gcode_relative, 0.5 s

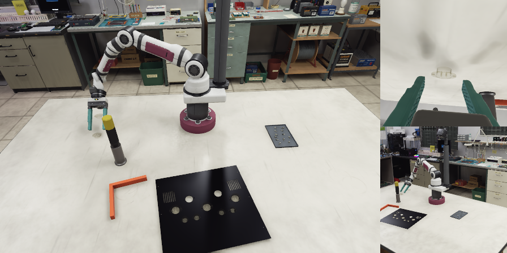R 54 -462 35, 76 1 -65, -1 100 0, 54. Camera 883 -28 675, -78 -1 -62, 2 100 -3

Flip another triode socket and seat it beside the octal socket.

G91 G1 X4.3 Y0.0 Z-4.3
